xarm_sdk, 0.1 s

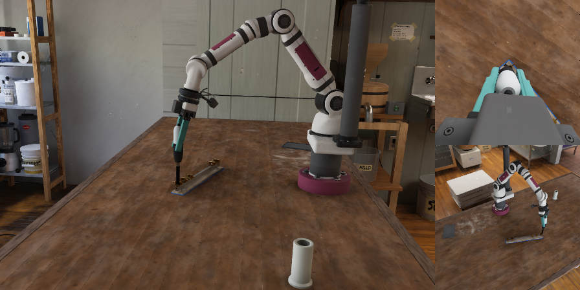R 474 140 157, 23 9 -97, 43 -90 2, 30. Camera 251 1308 470, 8 -96 -25, -100 -9 2
arm.set_servo_cartesian([474.4, 139.8, 156.6, 178.8, -14.4, 25.9])
arm.set_gripper_position(314)

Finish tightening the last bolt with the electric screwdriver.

arm.set_servo_cartesian([473.8, 140.0, 155.0, 179.3, -14.4, 25.8])
arm.set_gripper_position(214)
